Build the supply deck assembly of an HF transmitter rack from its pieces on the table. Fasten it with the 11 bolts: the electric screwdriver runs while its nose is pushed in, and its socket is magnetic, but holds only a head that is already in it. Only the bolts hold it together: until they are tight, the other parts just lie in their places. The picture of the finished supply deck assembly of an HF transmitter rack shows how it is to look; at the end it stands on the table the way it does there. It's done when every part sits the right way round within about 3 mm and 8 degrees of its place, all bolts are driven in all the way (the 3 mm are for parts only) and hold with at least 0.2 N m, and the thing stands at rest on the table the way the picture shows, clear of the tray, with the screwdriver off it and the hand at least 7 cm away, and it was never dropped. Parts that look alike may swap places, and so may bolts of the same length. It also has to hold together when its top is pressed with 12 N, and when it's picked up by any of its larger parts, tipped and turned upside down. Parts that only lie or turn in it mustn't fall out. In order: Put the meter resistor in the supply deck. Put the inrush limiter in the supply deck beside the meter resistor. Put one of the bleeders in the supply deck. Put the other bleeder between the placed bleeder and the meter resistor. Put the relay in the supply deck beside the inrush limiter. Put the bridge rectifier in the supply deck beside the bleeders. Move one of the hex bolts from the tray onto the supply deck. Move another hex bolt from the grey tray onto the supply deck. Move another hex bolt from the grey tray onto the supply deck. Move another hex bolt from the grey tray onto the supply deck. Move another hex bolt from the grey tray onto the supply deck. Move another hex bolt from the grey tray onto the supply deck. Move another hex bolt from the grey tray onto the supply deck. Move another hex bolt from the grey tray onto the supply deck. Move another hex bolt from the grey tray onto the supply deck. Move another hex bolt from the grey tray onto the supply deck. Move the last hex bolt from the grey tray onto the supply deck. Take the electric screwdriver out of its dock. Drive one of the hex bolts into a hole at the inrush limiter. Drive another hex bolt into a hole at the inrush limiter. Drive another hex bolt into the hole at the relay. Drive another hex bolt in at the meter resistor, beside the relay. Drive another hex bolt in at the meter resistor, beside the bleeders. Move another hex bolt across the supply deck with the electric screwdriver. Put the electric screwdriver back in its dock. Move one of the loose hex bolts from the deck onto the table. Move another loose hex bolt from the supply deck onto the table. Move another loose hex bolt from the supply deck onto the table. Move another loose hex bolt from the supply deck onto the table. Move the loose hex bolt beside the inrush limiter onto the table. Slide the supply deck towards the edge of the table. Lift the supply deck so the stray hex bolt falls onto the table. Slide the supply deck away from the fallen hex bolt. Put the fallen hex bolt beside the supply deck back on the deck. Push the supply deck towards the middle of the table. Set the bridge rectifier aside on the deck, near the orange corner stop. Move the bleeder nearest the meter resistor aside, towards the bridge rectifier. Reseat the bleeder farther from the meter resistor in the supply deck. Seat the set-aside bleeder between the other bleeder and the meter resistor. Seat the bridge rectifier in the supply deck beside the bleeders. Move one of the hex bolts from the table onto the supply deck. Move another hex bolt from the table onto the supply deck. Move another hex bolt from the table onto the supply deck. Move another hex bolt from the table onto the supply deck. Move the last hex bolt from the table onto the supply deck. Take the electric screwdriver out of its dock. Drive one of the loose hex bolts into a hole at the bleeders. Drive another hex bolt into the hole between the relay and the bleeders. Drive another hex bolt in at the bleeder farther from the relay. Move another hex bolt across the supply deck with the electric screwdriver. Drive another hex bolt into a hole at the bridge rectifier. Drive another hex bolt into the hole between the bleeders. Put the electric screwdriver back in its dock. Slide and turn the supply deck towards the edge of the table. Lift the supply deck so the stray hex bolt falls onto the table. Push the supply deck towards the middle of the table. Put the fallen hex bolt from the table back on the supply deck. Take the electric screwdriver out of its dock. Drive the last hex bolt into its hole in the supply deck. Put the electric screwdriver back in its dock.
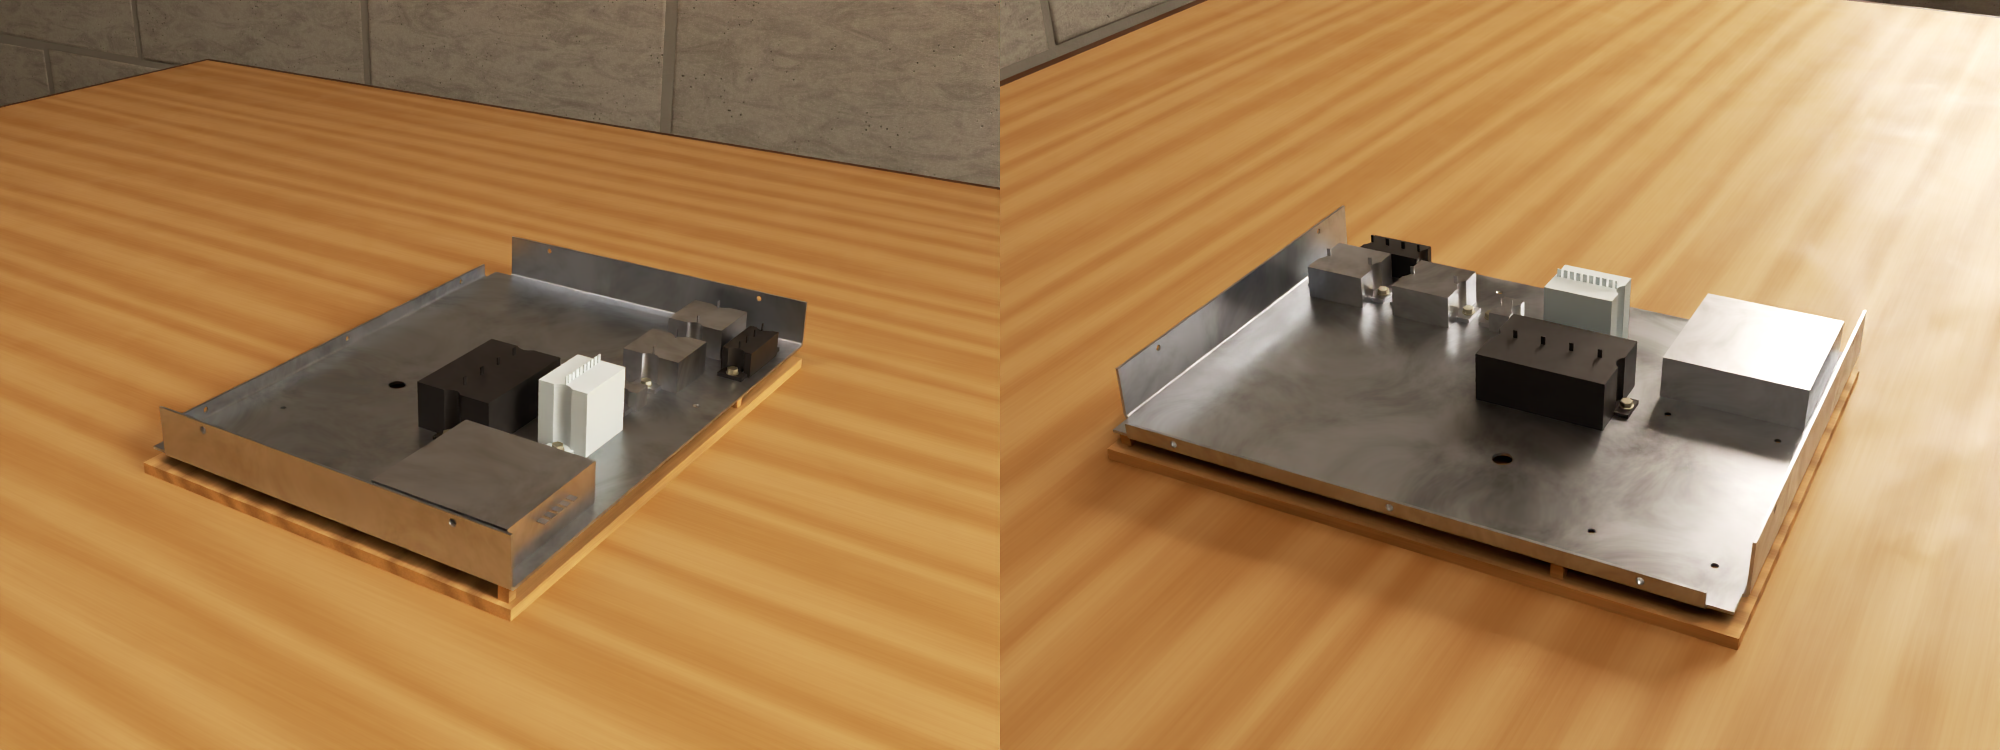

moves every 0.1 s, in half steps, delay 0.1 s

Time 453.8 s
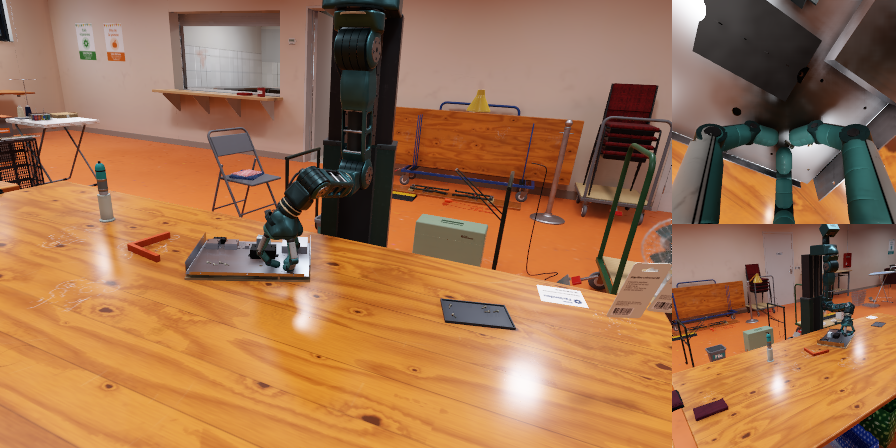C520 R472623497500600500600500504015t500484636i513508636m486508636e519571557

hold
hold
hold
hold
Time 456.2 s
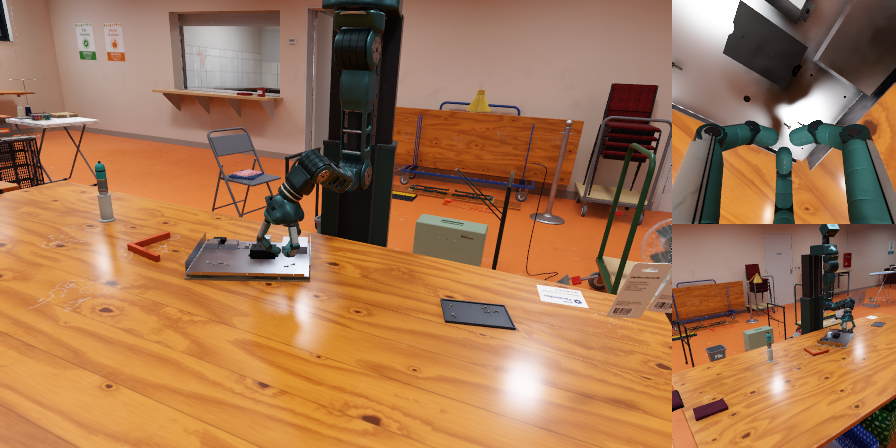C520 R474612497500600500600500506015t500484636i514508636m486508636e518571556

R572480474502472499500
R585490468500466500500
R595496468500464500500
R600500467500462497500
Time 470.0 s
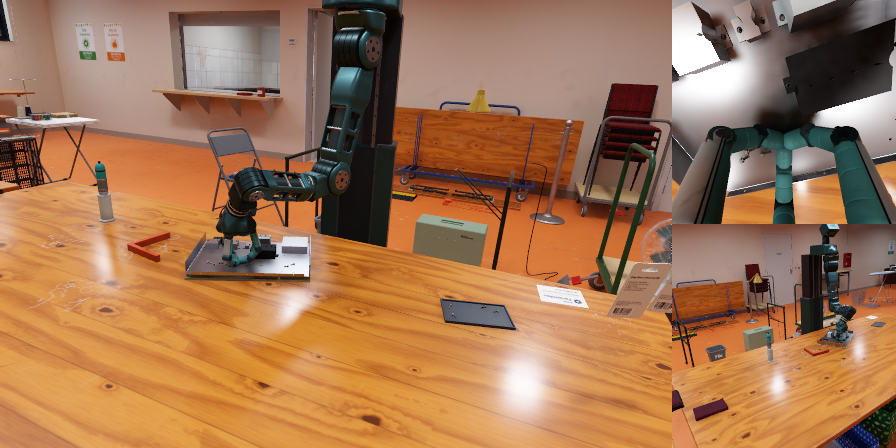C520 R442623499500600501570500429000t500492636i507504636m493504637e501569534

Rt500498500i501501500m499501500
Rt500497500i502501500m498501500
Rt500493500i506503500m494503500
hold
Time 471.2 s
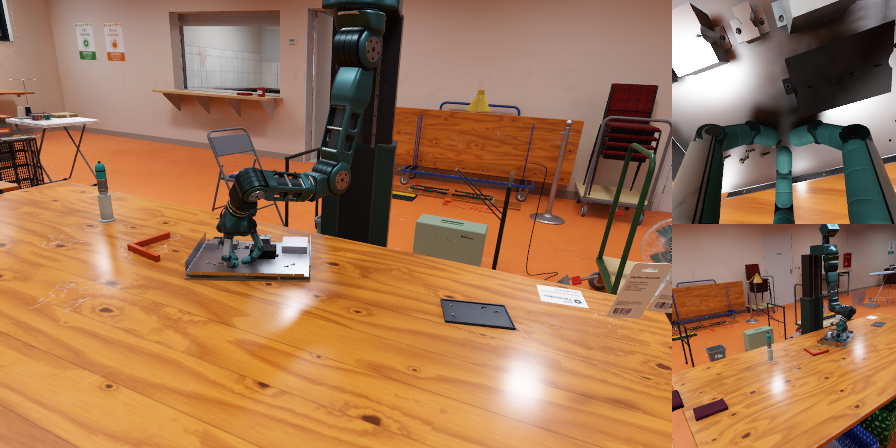C520 R443623499500600501570500429015t500484637i513508636m487508637e501569534

hold
hold
hold
hold
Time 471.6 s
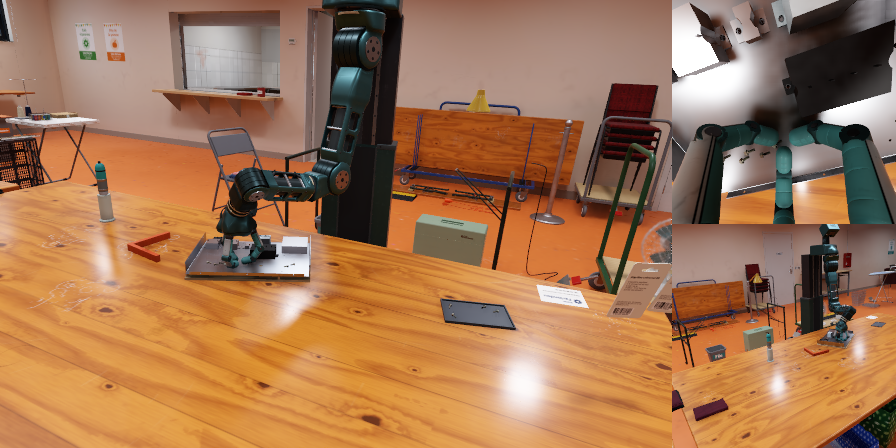C520 R443623499500600501570500429015t500484637i514508636m486508637e501569534

R500498500
R500494500
R500482500
R500470500
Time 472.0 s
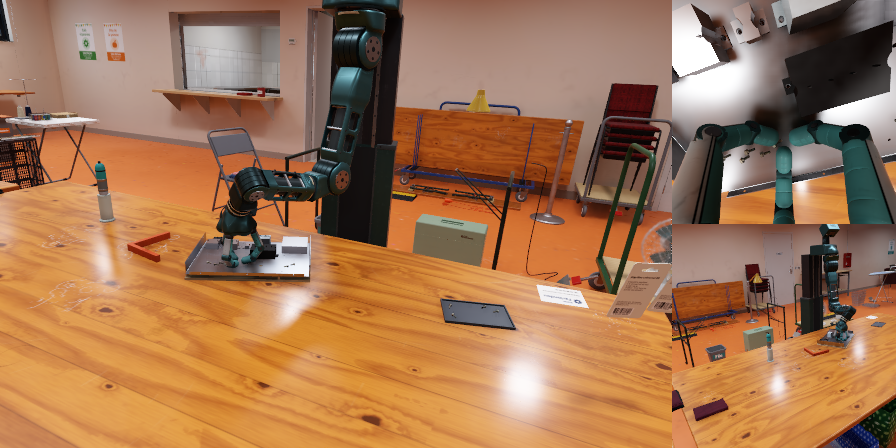C520 R443622499500600501570500429015t500484637i514508636m486508637e501569534

R504458499
R510448500500498500500
R522448495500490500500
R536456491500482500500
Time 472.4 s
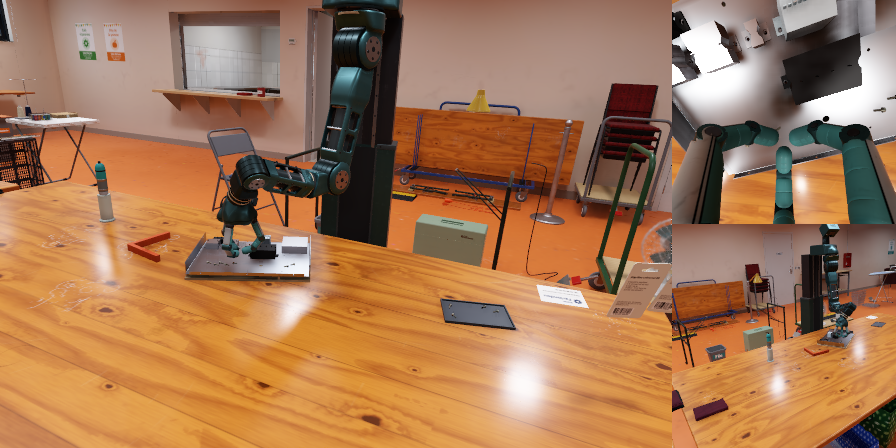C520 R444614499500600501571500429015t500484637i514508636m486508637e501569534

R555470485500470500500
R576484481500460500500
R589494478500452500500
R596500475499448498500
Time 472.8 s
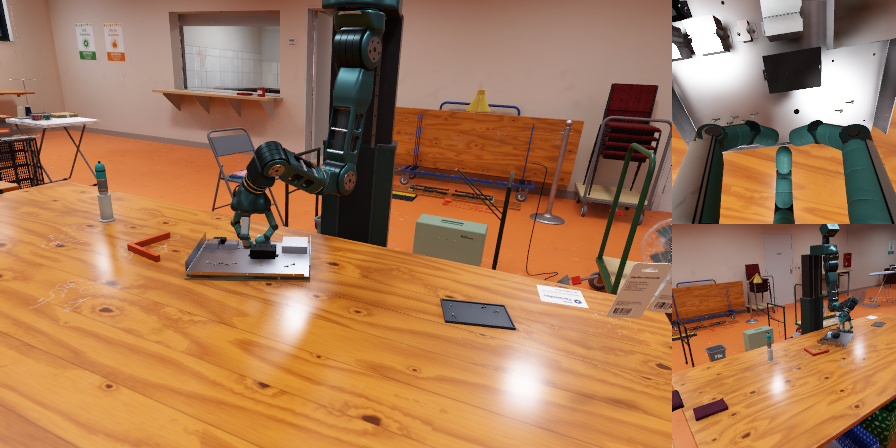C520 R455607496499600500584501445015t500484637i514508636m486508637e507571537

R601502471500448497500
R602504470500448497500
R604502468499446498500
R603500471499446498500
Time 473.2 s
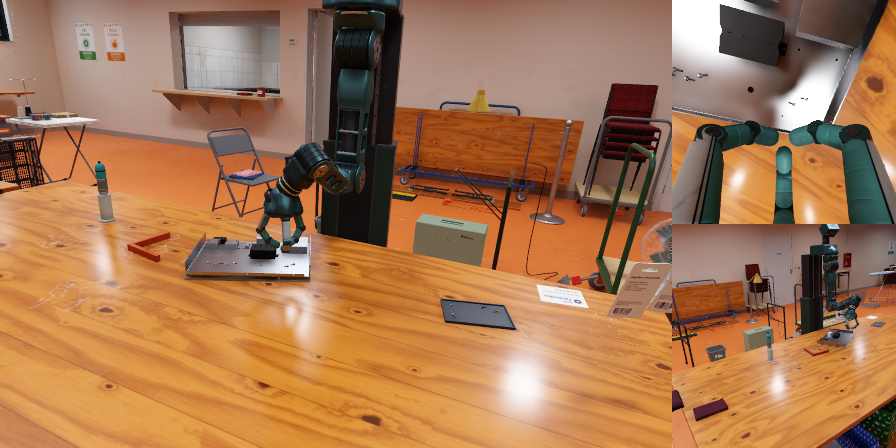C520 R476607490499600501598501480015t500484637i514508636m486508637e514572545

R600500474499446498500
R599504475500446497500
R600506474500446497500
R606506474500446497500
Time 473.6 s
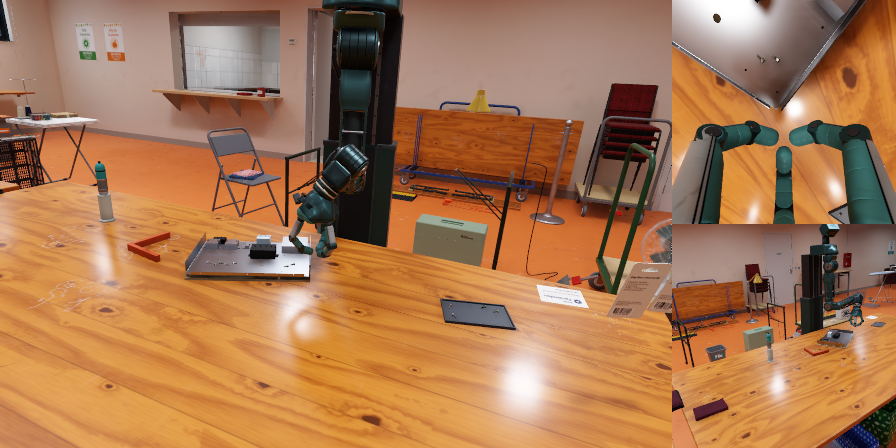C520 R497607485499600501598501520015t500484637i514508636m486508637e515572550

R606504471499446498500
R607502469500446497500
R605502467500446497500
R606502464499444496500
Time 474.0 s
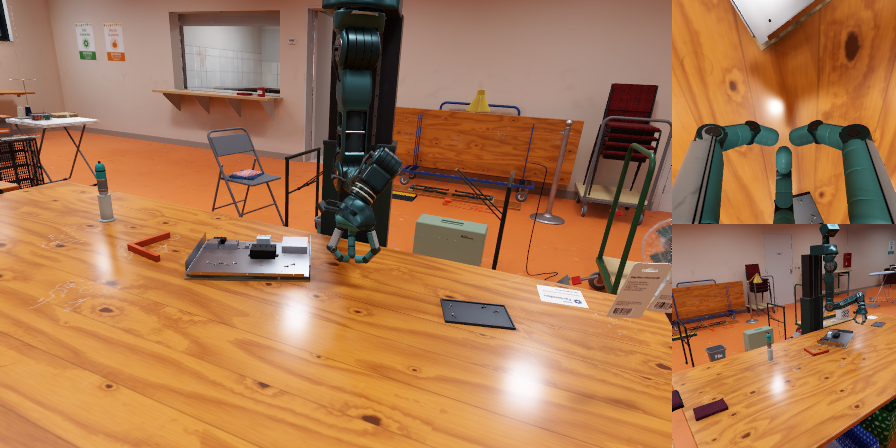C520 R519608479498600501583501556015t500484637i514508636m486508637e515572548

R604502466499446496500
R604502468500446497500
R604502468499446498500
R602502467499446498500
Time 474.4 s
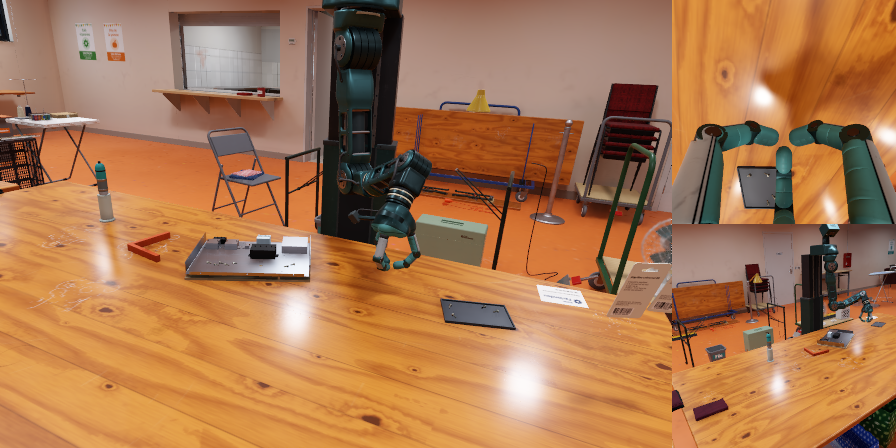C520 R541608472499600500554500584015t500484637i514508636m486508637e519571541

R602502470500446497500
R605502473500446497500
R602502475500446497500
R599502475499446498500
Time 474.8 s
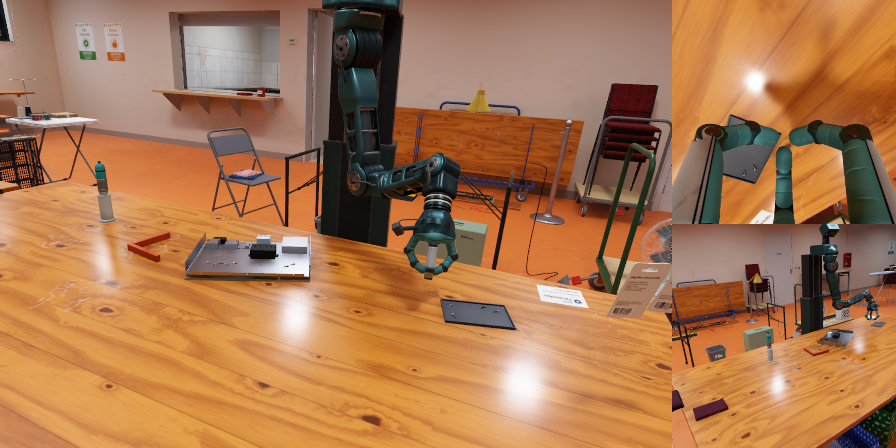C520 R562609466499600500518500598015t500484637i514508636m486508637e527570533

R599500472499446498500
R599500469500448497500
R591500471500454497500
R576502476500460497500
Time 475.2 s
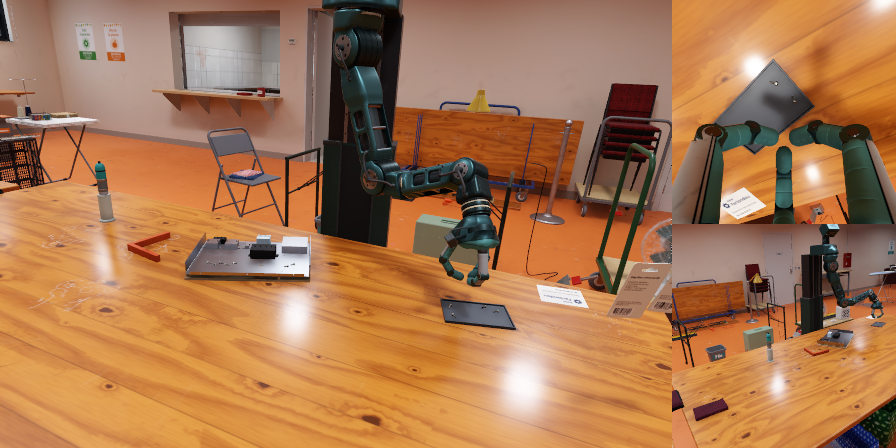C520 R583609460499600500479500598015t500484637i514508636m486508637e536566525

R556502482500470497500
R535500489499480498500
R519498495499490498500
hold
